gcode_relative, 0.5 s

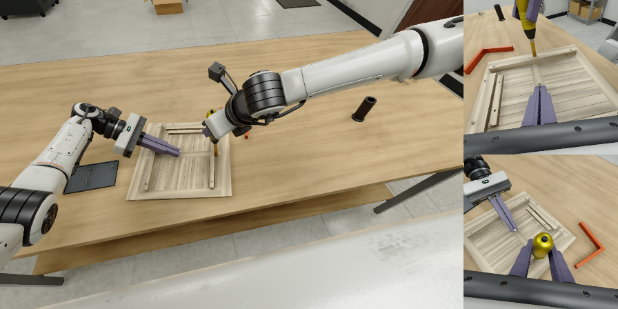R 516 -39 139, 53 31 -79, 51 -86 0, 32. L 541 90 28, -22 -79 -57, -96 26 0, 2. Base. Head -12 55. Camera 140 -15 542, 56 -12 -82, -21 -98 0

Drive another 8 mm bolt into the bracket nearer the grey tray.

T1 G91 G1 X0.0 Y0.0 Z0.0 A0.0 B0.0 C0.0 S0.0
T2 G91 G1 X0.0 Y0.0 Z0.0 A0.0 B0.0 C0.0 S0.0
